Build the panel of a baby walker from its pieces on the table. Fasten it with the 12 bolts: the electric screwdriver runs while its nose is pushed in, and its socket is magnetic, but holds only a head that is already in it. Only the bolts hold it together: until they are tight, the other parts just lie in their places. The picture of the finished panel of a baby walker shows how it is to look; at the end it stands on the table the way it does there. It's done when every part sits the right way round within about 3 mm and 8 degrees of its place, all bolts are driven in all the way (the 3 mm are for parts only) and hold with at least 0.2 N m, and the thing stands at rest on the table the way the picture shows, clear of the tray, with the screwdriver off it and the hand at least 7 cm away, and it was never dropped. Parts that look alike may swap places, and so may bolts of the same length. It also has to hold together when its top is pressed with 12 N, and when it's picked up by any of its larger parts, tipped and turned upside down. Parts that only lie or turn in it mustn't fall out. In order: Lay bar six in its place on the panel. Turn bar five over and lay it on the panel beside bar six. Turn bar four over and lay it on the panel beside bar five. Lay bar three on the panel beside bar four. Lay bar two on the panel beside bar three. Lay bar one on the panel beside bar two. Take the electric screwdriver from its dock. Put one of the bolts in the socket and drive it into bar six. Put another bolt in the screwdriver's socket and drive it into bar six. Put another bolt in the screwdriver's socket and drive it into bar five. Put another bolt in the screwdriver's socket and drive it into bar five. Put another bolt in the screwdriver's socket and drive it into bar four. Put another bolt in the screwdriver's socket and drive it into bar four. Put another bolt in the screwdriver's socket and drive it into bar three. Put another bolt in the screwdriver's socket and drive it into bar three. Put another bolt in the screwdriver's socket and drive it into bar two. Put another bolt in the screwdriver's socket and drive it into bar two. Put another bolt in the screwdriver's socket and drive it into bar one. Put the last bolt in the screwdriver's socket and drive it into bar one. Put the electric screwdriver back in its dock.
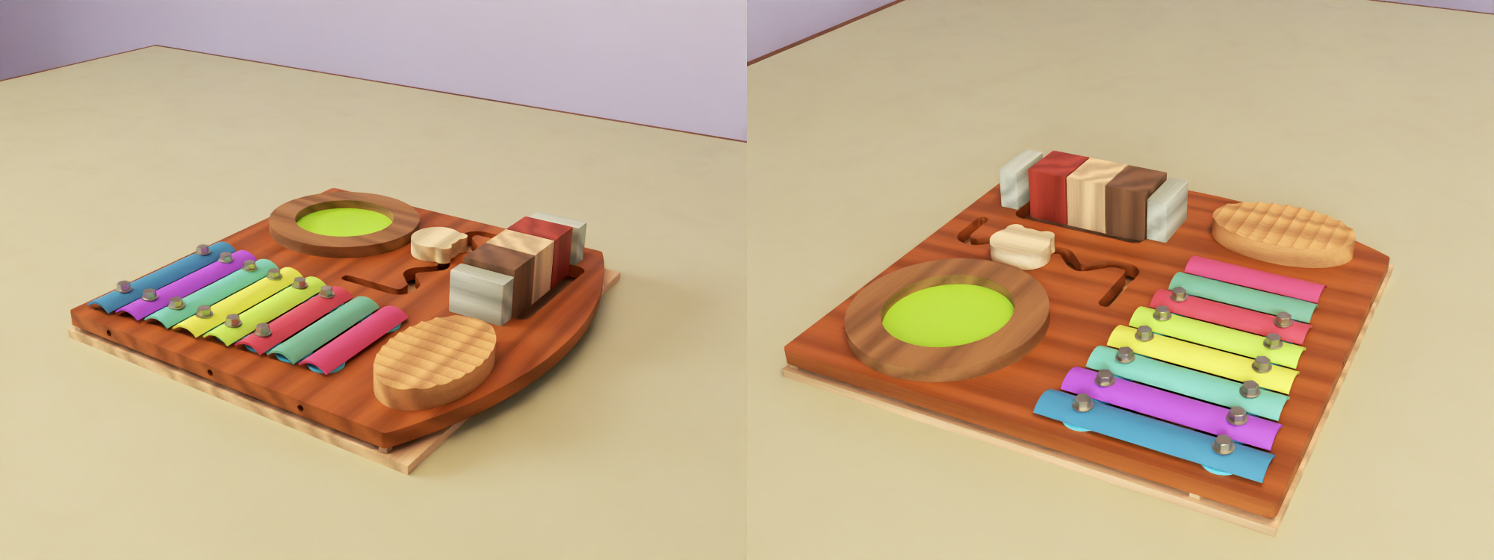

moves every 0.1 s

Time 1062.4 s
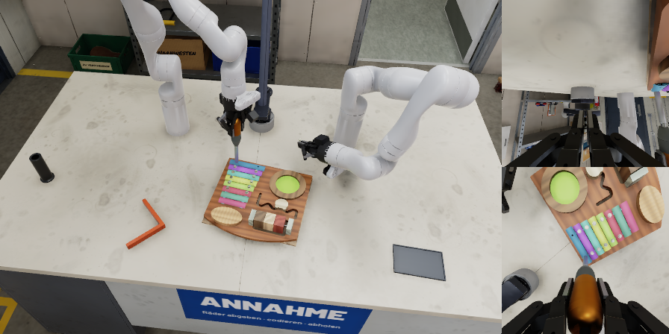C548 R488727495502600499428500430034e424603512 L547753504444542572422502438004e618645446

R499496500
R499488500
R499478500e492496515
R503467500
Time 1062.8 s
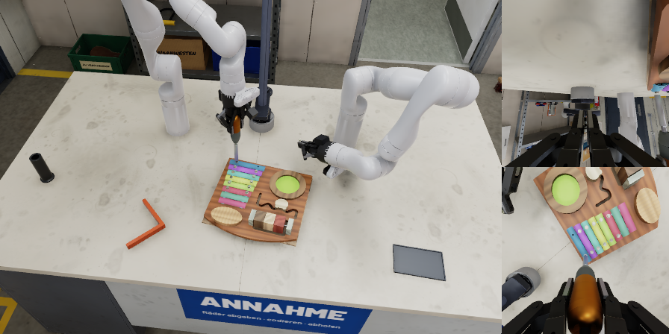C548 R488723495502600498428500430034e422602516 L547753504444542572422502438004e618645446

R509461501
R518463504
R531472507
R541482509
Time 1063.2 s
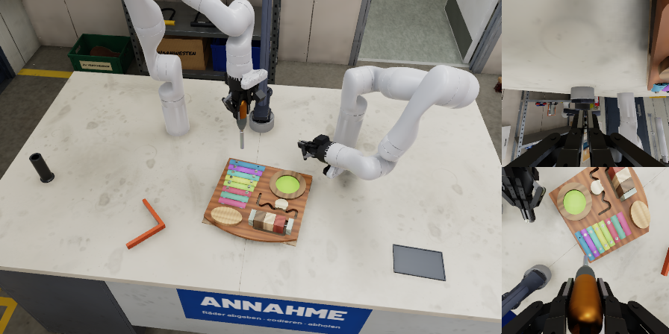C548 R495709497502600498428500430034e424601520 L547753504444542572422502438004e618645446

R546489510
R548492512
R549494513499500499500e537512475
R549494512
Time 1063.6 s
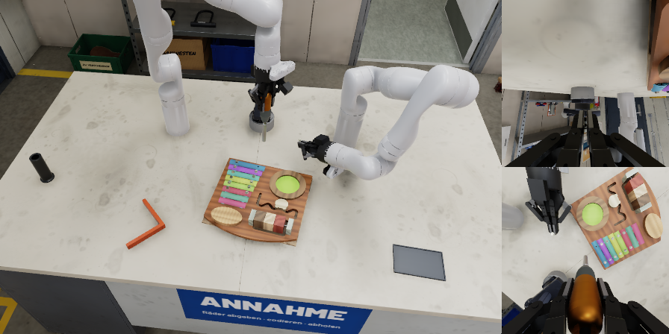C548 R515705502502600498428500431034e438605507 L547753504444542572422502438004e618644446

R548494512
R547494511
R545494511
R538495509
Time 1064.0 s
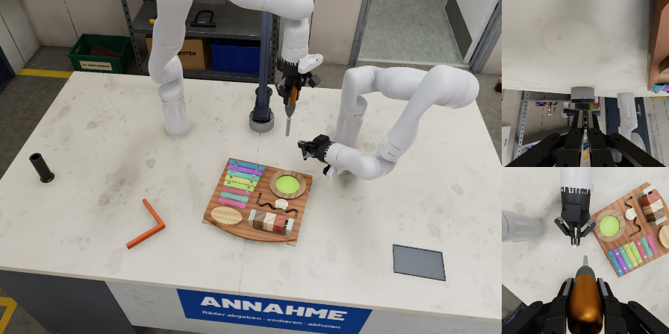C548 R535703507502600498428500431034e456611502 L547753504444542572422502438004e618644446

R527496507499500499500
R516497503
R507498502
hold
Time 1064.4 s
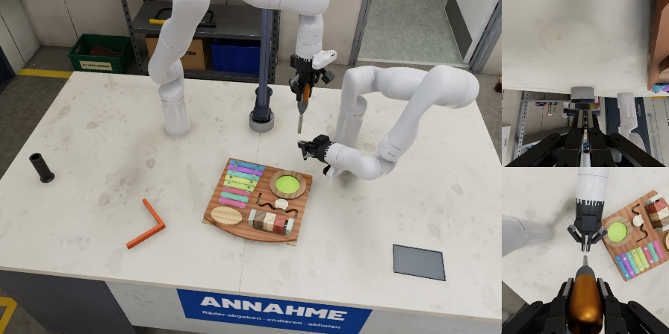C548 R543702509502600497428500431034e464614502 L547753504444542572422502438004e618645446

hold
hold
hold
hold
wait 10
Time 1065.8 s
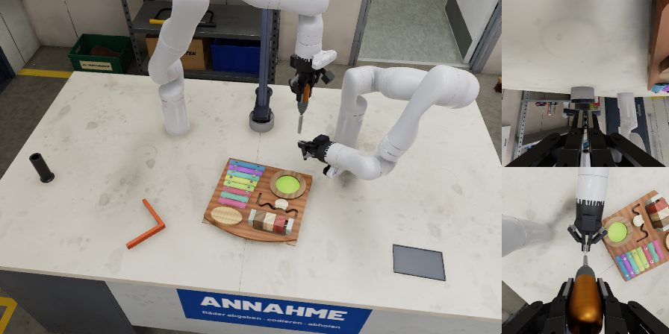C548 R543702509503600497428500431034e463614502 L547753504444542572422502438004e618645446

R501503499
R502509498
R503513497e505506492
R503512498
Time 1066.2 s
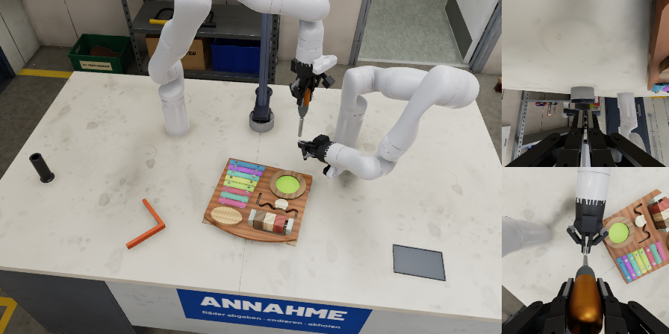C548 R544706508503600497428500431034e465615500 L547753504444542572422502438004e618645446

R502508499
R501506500 L500499500
R500503500
R500503499
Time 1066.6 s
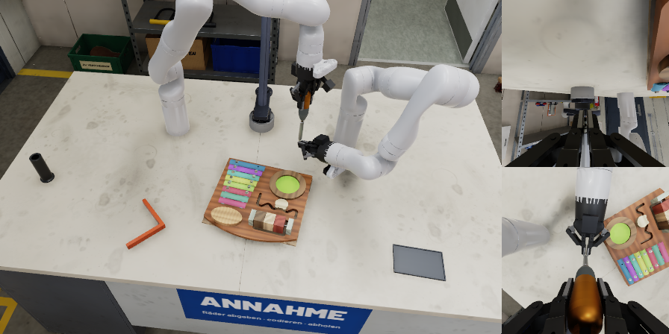C548 R544709508503600497428500431034e465616499 L547753504444542572422502438004e618644446

R500503499
R500504499
R500504500
R499505500 L500498501501500501500
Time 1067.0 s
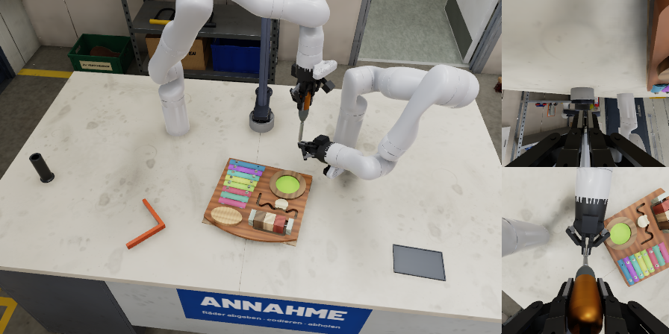C548 R544709508503600497428500431034e466616499 L547753504444542571422502438004e618644446

R499506500
R500506500
hold
R499505500
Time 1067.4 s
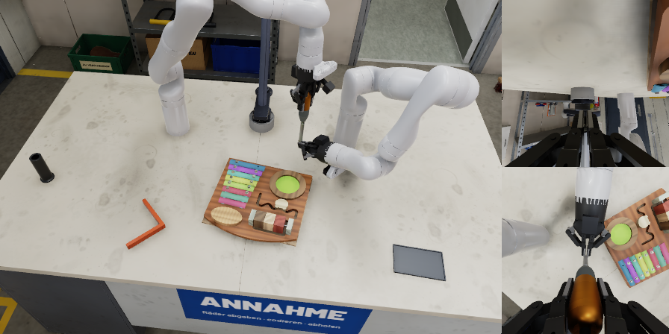C548 R545710508503600497428500431034e466616499 L547753504444542571422502438004e618645446

hold
hold
hold
hold
hold
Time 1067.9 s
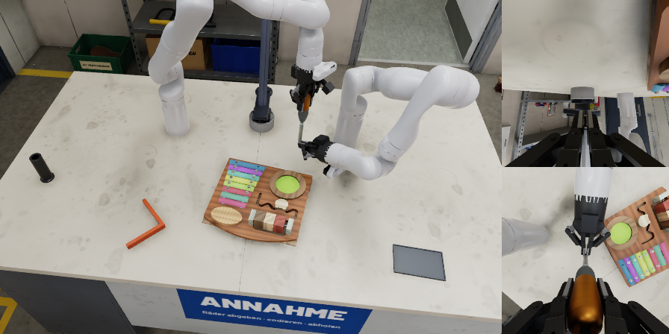C548 R544711508502600497428500431034e466617499 L547753504444542571422502438004e618645446

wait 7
R500502500
R500501499 L500498500501500500514
L499499500
R500501499
hold
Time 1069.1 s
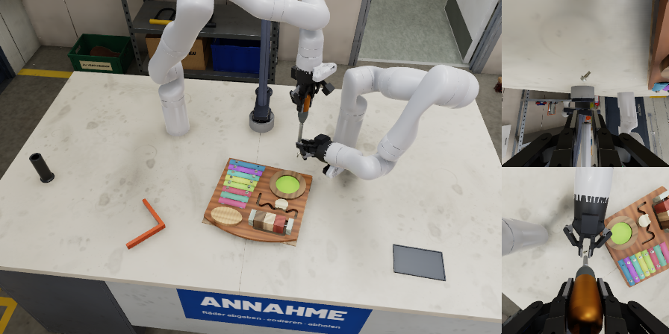C548 R544711508502600497428500431034e466617498 L547753504444541572422502438020e618645446

hold
R500496500 L503499496
R499491500 L506497492
R490490496 L513493485
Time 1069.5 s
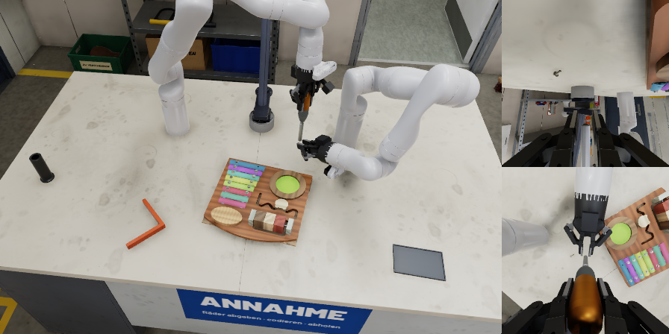C548 R544710508503600497428500431034e465616499 L548752503444541572422502438020e619644447

R477495491 L521489480
R466502485 L530486476
R461504483 L537486475
R458505481e462490500 L542486475
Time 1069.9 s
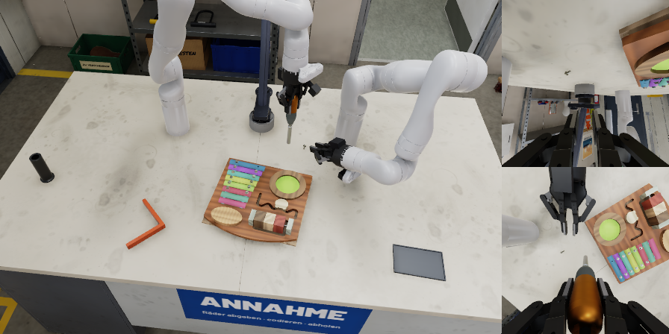C548 R532709502503600497428500431034e453611500 L560747493444542571422502437020e623637453

R458505481 L543487476
R458506482 L544487476
R458506482 L544487475
R464511485 L544486475
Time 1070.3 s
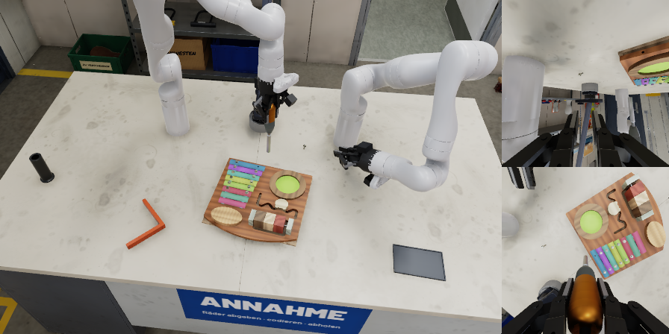C548 R514713494503600497428500431034e437607502 L579741483444542571422502437020e630634459

R474516489 L544486476e517503507
R484519495 L543486476
R493516498 L540487478
R499509499 L531490483
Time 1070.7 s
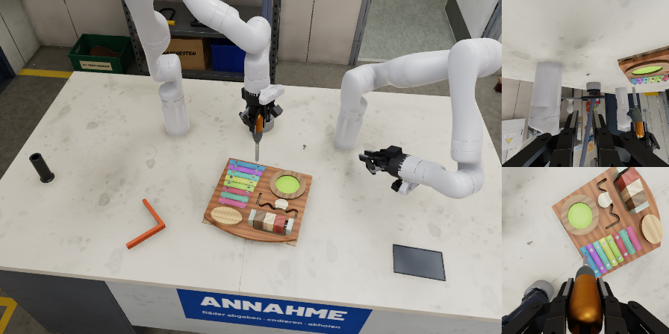C548 R506720491503600497428500431034e433607502 L597734473444542571422502437020e636635462

R501503500 L521494488
L511497493
hold
hold
